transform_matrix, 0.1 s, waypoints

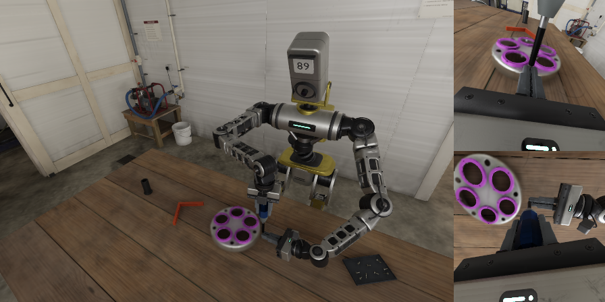R 479 -2 204, 0 0 -100, -25 97 0, 33. L 478 8 66, -3 -98 -17, -100 3 0, 2. Base. Camera 1021 246 854, -68 -50 -54, -55 83 -7
right matrix: -0.969 -0.248 -0.001 0.479 -0.248 0.969 -0.001 -0.002 0.001 -0.001 -1.000 0.204; gripper: 0.033
left matrix: -0.005 -0.999 -0.032 0.478 -0.174 0.033 -0.984 0.008 0.985 0.001 -0.174 0.066; gripper: 0.002
base: 0.000 0.000 0.000

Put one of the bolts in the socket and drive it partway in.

right matrix: -0.967 -0.255 0.000 0.479 -0.255 0.967 -0.001 -0.002 0.000 -0.001 -1.000 0.199; gripper: 0.023
left matrix: -0.011 -1.000 -0.030 0.478 -0.169 0.031 -0.985 0.007 0.986 -0.006 -0.169 0.068; gripper: 0.000
